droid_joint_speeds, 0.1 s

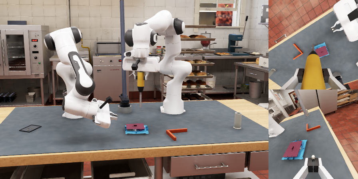R joints -21 35 30 118 69 60 -125, 596 -127 144, -8 94 -32, 95 -2 -30, 2. L joints 41 13 -9 98 2 69 2, 588 15 357, 1 -1 -100, -50 -87 0, 37. Camera 2123 -259 612, -97 15 -20, 15 99 0

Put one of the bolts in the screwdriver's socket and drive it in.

[0.07, 0.36, 0.22, -0.23, 0.22, 0.03, -0.76, 1.00, 0.00, 0.00, 0.00, 0.00, 0.00, 0.00, 0.00, 0.67]
